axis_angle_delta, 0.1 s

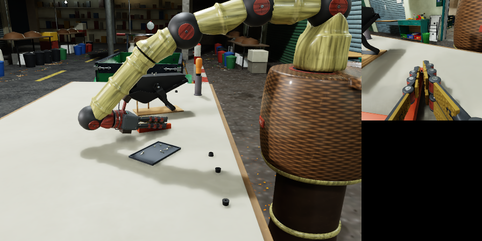R 564 -95 34, -79 -57 -22, -58 81 0, 6. Base. Camera 467 990 400, 2 -95 -31, -100 -2 1

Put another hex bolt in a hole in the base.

position: 0.0 0.0 0.6; gripper: 0.0
